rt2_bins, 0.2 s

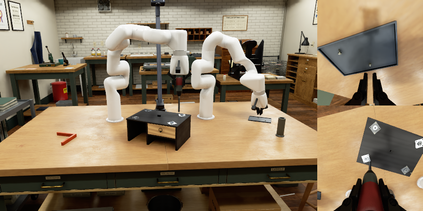R 396 90 328, 1 -1 -100, -21 -98 1, 36. L 110 703 53, -22 22 -95, -71 -70 0, 10. Camera 1756 -84 585, -96 4 -27, 5 100 -1

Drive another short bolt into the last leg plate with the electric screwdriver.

0 128 128 128 128 128 128 255 128 128 128 128 128 128 217
